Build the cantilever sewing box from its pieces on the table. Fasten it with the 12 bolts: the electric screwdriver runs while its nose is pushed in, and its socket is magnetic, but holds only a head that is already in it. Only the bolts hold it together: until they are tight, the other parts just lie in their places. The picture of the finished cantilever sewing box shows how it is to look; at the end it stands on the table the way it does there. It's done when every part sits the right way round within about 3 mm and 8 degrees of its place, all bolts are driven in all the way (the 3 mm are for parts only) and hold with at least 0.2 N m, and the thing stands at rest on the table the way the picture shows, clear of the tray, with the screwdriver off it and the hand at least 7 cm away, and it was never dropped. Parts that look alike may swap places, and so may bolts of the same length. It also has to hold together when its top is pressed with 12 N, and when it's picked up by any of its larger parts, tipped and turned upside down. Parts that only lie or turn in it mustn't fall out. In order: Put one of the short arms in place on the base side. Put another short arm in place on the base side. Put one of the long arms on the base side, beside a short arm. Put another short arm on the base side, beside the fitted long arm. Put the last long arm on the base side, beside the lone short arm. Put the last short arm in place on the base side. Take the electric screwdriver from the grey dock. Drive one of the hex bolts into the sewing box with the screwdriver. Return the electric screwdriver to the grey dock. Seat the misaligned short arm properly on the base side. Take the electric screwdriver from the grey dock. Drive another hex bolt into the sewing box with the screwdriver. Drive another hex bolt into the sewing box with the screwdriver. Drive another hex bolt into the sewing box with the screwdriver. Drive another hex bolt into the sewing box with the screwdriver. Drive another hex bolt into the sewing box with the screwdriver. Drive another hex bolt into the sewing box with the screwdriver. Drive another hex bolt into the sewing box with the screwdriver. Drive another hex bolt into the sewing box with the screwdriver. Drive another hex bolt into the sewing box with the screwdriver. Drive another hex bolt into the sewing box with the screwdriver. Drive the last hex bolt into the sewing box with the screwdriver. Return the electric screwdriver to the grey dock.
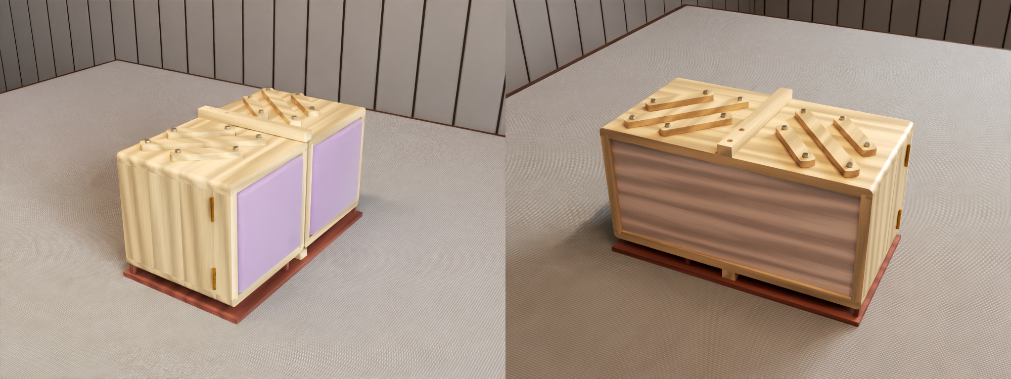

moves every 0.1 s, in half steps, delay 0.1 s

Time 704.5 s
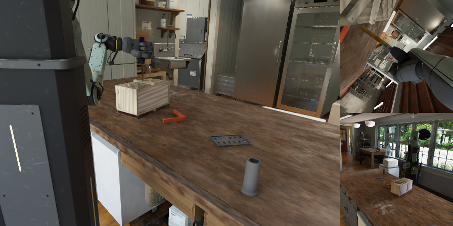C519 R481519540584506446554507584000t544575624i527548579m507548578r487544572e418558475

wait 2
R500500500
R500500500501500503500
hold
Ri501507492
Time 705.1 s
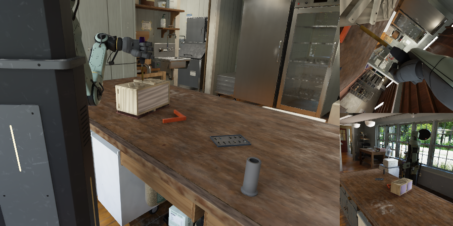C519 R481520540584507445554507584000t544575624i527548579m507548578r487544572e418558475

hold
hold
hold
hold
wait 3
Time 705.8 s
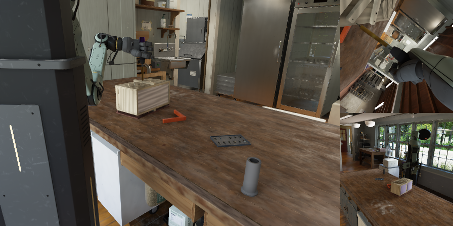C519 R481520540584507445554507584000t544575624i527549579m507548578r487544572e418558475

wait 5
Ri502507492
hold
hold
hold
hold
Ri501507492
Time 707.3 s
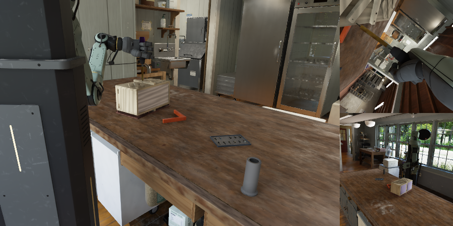C519 R481520540584507445554507584000t544575624i527549579m507548578r487544572e418558475

Ri500507492
Rm500507492
hold
Ri501508491
R500500500
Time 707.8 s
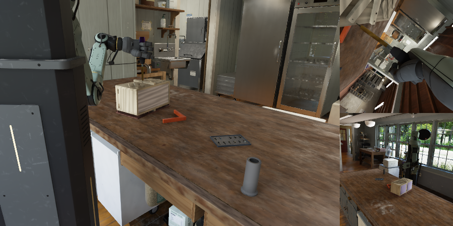C519 R481520540584507445554507584000t544575623i527549579m507548579r487544572e418558475

R496504502i501506491
R495504504
hold
hold
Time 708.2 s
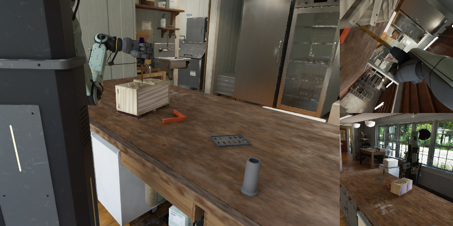C519 R480520540584507445554508584000t544575624i527549579m507548579r487544572e418558475

Rm500507491
Rr499508494
hold
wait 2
Rr499508493
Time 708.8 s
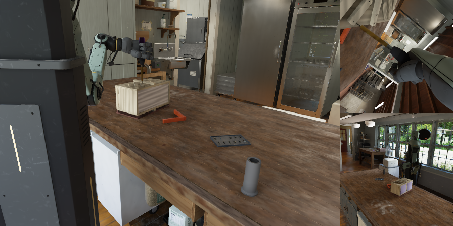C519 R480520540584507445554507584000t544575624i527549579m507548578r487544572e418558475

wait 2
Ri501507492
hold
R500502500
R500508500e500510500
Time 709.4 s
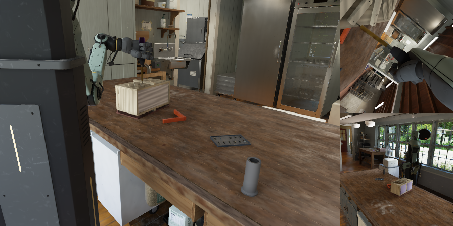C519 R480520540584507445554507584000t544575623i527549579m507548578r487544572e418558475

R500512500
R500510500e499514502
hold
hold
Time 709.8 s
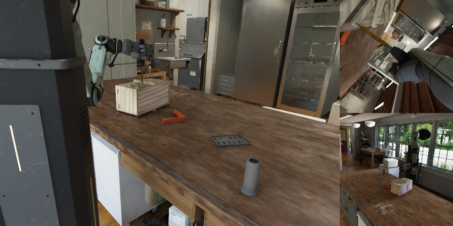C519 R480523541584507446554507584000t544575623i527549579m507548578r487544572e418560475

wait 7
Ri502506492
hold
hold
hold
hold
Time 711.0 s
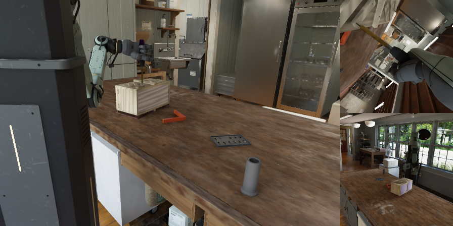C519 R480523541584507446554507584000t544575623i528549579m507548578r487544572e418561475

Ri501507492
hold
R499502497503502499500
R498504496
R497506498i501507492
R500510500m501507491r500508493
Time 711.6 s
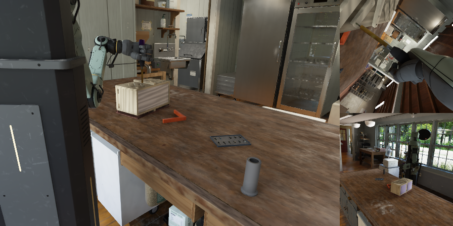C519 R480523540583507445555506583000t544575623i527549579m507548578r487544572e417561475

R500512500498500499500
R501512498
R503512499i500507491
R503514499r499508493
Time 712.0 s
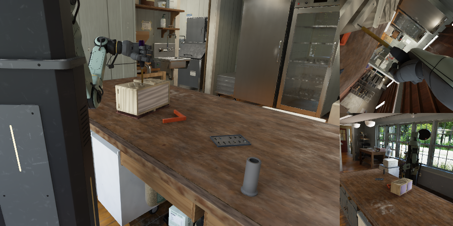C519 R480524540583508445555506583000t544575623i527549579m507548578r487544572e418561475

hold
R501516503m500507492
hold
R501502503500500500500i501508491
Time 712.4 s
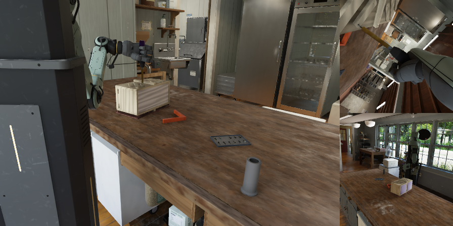C519 R481524539583509445555505584000t544575623i526549579m507548578r487544572e418561474

R500502504498500499500
Ri502507491
hold
hold
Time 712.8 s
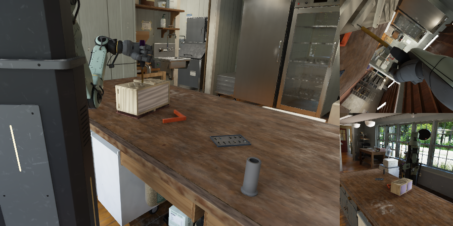C519 R481524539583509445555506584000t544575623i527549579m507548578r487544572e418561475

hold
hold
hold
Rm500507492
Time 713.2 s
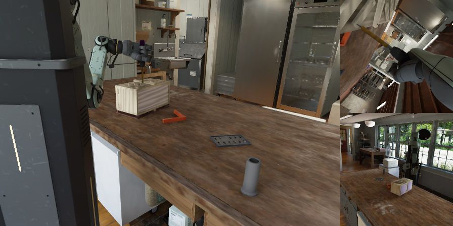C519 R481524539583509445555505584000t544575623i527549579m507548578r487544572e418561475

hold
Rr499509494
hold
hold
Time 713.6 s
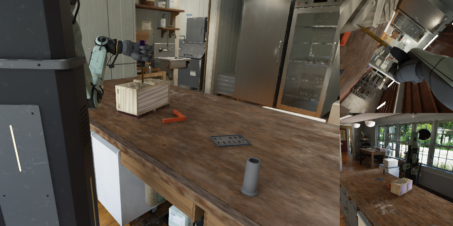C519 R481524539583509445555505584000t544575623i527549579m507548578r487544572e418561475

hold
R498498499
Ri500507492
hold
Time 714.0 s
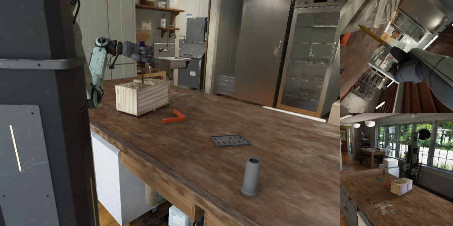C519 R481525540583508445555506583000t544575623i527549579m507548578r487544572e418562474

hold
hold
hold
hold
